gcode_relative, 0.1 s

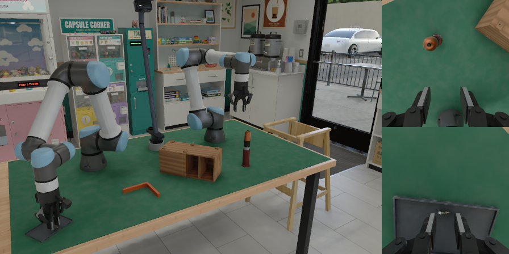R 560 -691 38, 0 0 -100, 62 -78 0, 25. L 431 319 331, 0 -1 -100, -34 -94 0, 40. Camera 1676 -737 758, -81 48 -32, 51 86 0

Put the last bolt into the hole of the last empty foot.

T1 G91 G1 X-0.4 Y0.2 Z-2.0 A0.0 B0.0 C-0.2 S24.5
